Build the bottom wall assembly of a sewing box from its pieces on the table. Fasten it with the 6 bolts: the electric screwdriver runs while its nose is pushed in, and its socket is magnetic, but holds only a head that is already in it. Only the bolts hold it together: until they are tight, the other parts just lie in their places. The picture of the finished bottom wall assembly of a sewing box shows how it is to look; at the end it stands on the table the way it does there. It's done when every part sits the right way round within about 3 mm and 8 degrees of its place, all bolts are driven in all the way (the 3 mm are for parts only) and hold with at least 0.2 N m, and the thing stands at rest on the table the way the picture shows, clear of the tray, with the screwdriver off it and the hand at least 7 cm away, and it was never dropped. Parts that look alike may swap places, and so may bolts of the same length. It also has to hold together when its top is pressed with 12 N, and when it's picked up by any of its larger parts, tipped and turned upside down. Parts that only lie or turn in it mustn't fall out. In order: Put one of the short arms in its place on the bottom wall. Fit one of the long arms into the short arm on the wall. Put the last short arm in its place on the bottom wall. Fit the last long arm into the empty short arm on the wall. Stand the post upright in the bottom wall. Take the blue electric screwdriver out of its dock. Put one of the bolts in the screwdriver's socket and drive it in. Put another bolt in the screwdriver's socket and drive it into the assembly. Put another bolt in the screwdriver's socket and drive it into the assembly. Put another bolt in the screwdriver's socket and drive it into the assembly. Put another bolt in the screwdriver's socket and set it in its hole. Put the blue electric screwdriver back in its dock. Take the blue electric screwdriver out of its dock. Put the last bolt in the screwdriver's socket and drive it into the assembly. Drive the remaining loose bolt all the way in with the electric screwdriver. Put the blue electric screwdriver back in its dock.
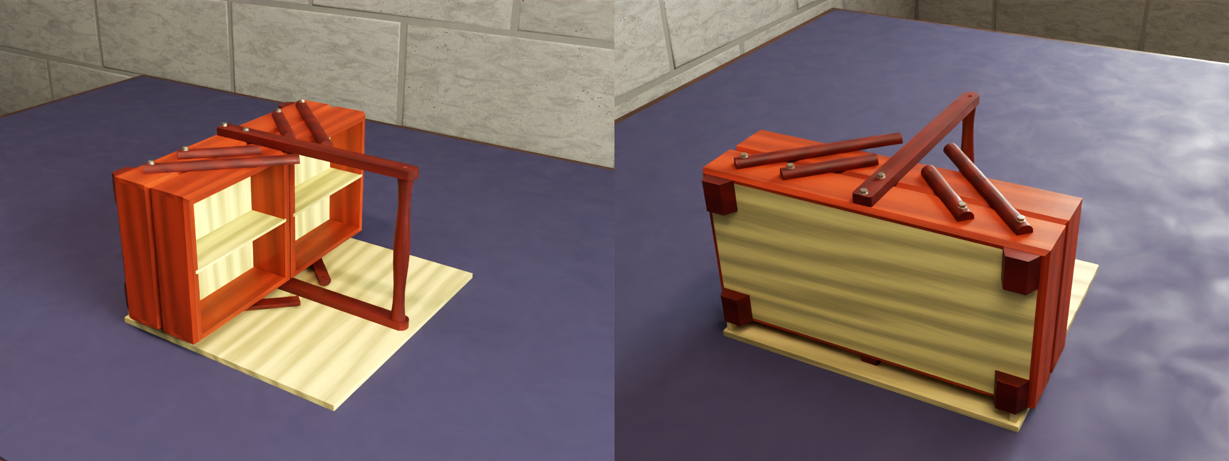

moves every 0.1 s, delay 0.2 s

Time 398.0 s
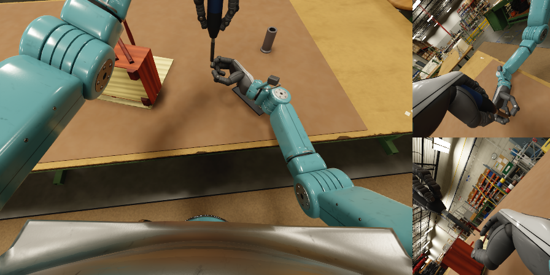C562 R501598361402484489489500599004t518533606i518561608m506544574e562600272 L505563362501600502400502496026t515483624i524441625m506442626e449548309

hold
hold
hold
hold
hold
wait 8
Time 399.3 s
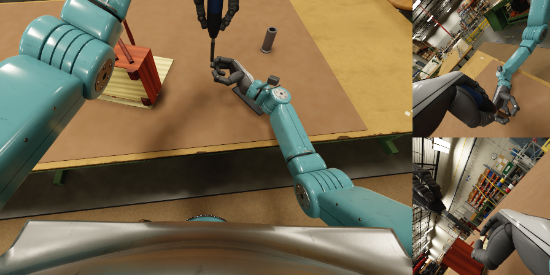C562 R501598361402484489489500599004t518533606i518561608m506544574e562600272 L505563362501600502400502496026t515483624i524441625m506442626e449548309

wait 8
Lt501485498
hold
hold
hold
hold
hold
L499498500
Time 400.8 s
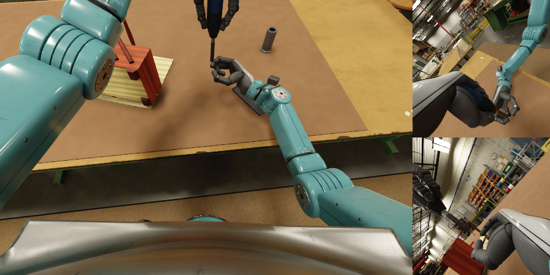C562 R501598361402484489489500599004t518533606i518561608m506544574e562600272 L505563362501600502400502496026t515483624i524441625m506442626e449548309

R503501499 L497491500500498500500e493495501
R507502499t500499501 L494483500500496500500e487490503
R515504498 L484475501500491500500e477487503
R523505497500500499500 L474471503500485500500e466485503
R526506497500501497500 L467471504500483499500e460484501
R525506497499502494500 L465477504500484499500
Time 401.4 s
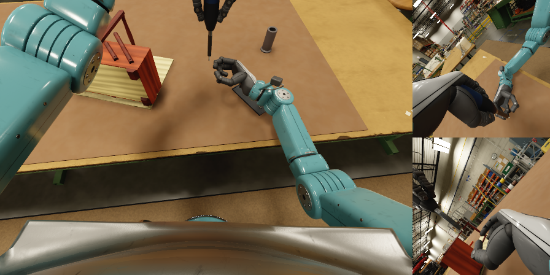C562 R504598360402484489489500599005t518532607i518561608m506544574e563601271 L502557362501600502401501490026t515483624i524441625m506442626e443544310

R522504499499504490500e527497492 L464485504500486500500e468495496
R519502500499505486500 L462492504500487500500
R517500500499506484500 L461496504500488500500
R515500500499507483500 L460499505500489500500
R515499500499507482500 L461499505500489500500
